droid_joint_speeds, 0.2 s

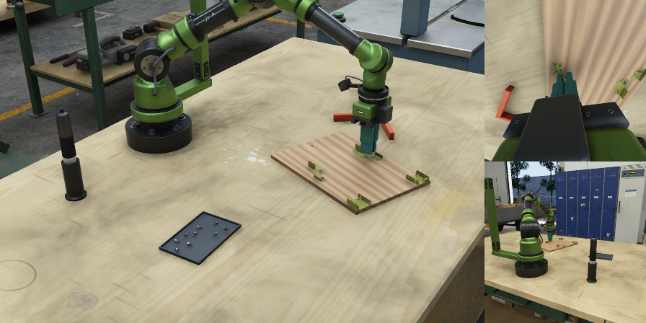R joints -42 55 -36 72 12 74 -13, 495 193 797, 0 0 -100, -9 -100 0, 6. Camera 1064 -1059 1503, -53 70 -48, 80 59 -2

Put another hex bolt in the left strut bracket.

[0.02, 0.06, 0.02, -0.03, 0.03, -0.04, 0.01, 1.00]
